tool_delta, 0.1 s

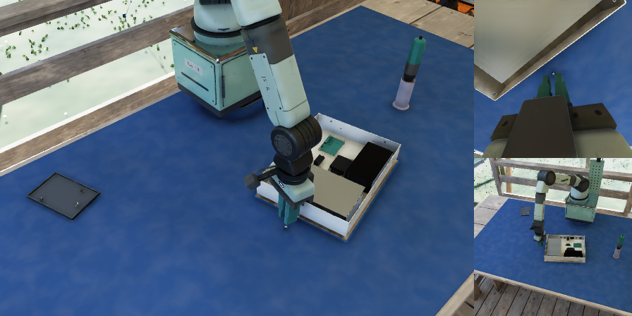R 110 783 670, 0 100 0, 48 0 -87, 13. Camera 830, 0 68 74, 100 0 0

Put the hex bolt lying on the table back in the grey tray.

R500500504500500481500
